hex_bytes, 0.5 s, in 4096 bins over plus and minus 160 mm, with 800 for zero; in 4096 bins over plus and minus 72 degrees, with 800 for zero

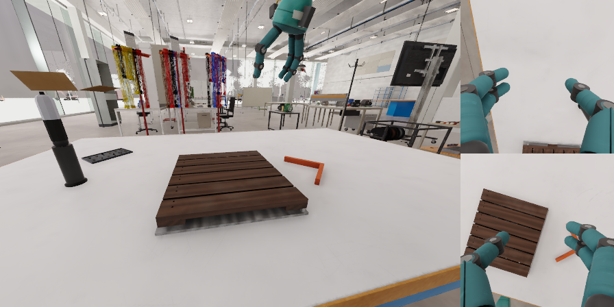R 111 -61 454, -21 91 37, 87 0 50, 80, tips 0 -49 146, 12 48 146, -12 48 147. L -576 62 152, 0 100 0, -23 0 97, 79, tips 0 49 145, 12 -48 147, -12 -48 146. Base. Head -30 20. Camera 230, 0 34 94, 100 0 0

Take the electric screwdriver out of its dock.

8008008008008008005D38008008008008008008008008008008008008008008005D7800800800800800800800800800BFEC107D7800800
